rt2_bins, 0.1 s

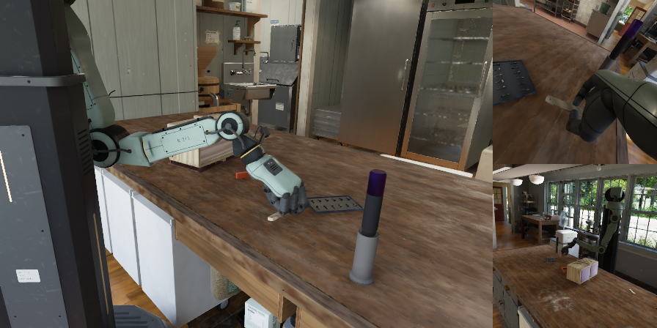R -35 -580 38, 18 -18 -97, -71 -70 0, 3, tips 22 39 129, 25 69 131, 8 54 76, -14 52 68. Base. Camera -788 -436 425, 95 -4 -32, -4 -100 2

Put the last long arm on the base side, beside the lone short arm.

0 139 130 138 129 127 139 255 128 128 128 128 128 128 128 128 128 128 128 128 128 128 128
